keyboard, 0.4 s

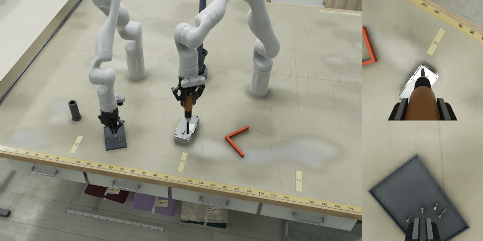R -321 1265 1164, 0 100 0, 91 0 -41, 6. L 19 1050 1120, 0 100 0, -96 0 -27, 36. Camera 1328, -1 72 69, 100 1 0

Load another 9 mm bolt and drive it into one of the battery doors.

R> a4 f20 s7 z2 L> x36
